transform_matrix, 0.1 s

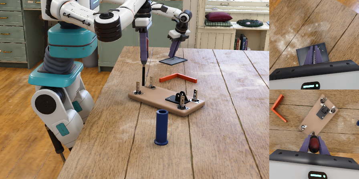R 387 -173 195, 5 0 -100, -9 -100 0, 33. L 505 444 31, -25 27 -93, 72 69 1, 7. Base. Camera 485 -1640 619, -9 93 -36, 100 10 1
right matrix: 0.994 -0.091 0.051 0.387 -0.091 -0.996 -0.004 -0.173 0.052 0.000 -0.999 0.195; gripper: 0.033
left matrix: -0.644 0.723 -0.250 0.505 0.671 0.690 0.271 0.444 0.369 0.007 -0.930 0.031; gripper: 0.007
base: 0.000 0.000 0.000

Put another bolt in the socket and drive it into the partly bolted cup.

right matrix: 0.994 -0.091 0.052 0.387 -0.091 -0.996 -0.005 -0.173 0.053 0.000 -0.999 0.196; gripper: 0.000
left matrix: -0.666 0.705 -0.243 0.504 0.661 0.709 0.246 0.444 0.346 0.004 -0.938 0.023; gripper: 0.009
